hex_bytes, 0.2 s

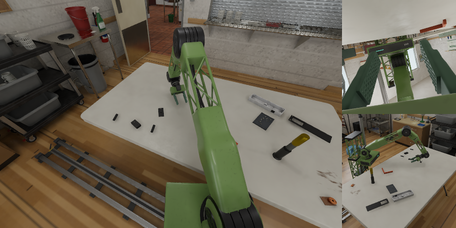R 85 672 722, 29 43 -86, 95 0 32, 62. Base. Head 2 48. Camera 747, 0 74 67, 100 0 0

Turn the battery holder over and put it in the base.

80080080080080080067A82384F993800800
